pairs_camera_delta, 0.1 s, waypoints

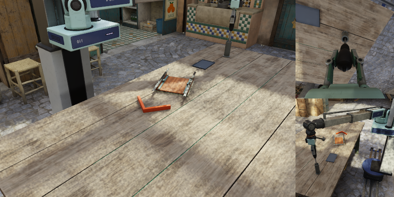R 571 -524 1635, 0 87 49, 39 -46 80, 37. Base. Camera 610, 0 -87 -50

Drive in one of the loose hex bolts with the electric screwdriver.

position x=-16 y=-33 z=-44 rotation rx=-0.3 ry=-0.1 rz=-0.3 grip=-37 | base forward=+0 left=+0 turn_left=+0.0
